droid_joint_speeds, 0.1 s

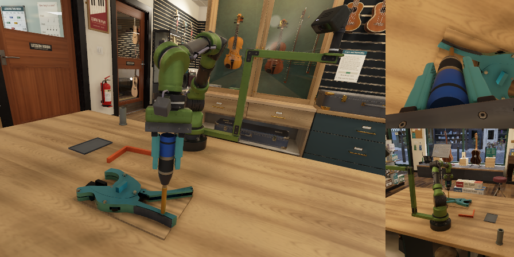R joints -39 37 -39 76 5 80 125, 502 136 173, 12 7 -99, 50 -86 0, 37. Camera 854 318 388, -89 -32 -31, -37 93 9

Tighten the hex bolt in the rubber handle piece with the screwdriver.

[0.00, 0.00, 0.00, 0.00, 0.00, 0.00, 0.00, 0.99]
